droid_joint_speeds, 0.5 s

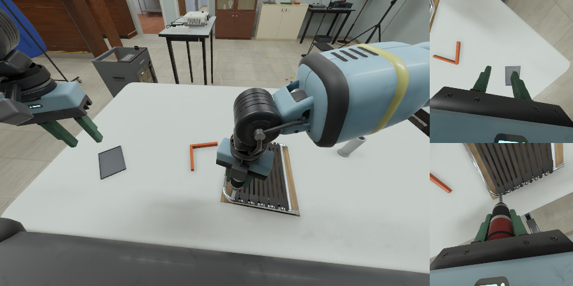R joints 141 19 -110 119 -73 69 110, 373 -40 179, -4 2 -100, -30 -95 0, 37. L joints 125 70 -74 123 105 -108 76, 393 329 287, 0 -1 -100, -35 94 0, 44. Torso joints 396. Base. Head 5 50. Camera 195 7 536, 64 5 -76, 8 -100 0

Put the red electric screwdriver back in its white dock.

[0.18, 0.07, 0.21, -0.08, 0.29, 0.23, -0.12, 0.77, 0.00, 0.00, 0.00, 0.00, 0.00, 0.00, 0.00, 0.60, 0.000, 0.000, 0.000, 0.000, 0.00, 0.00]
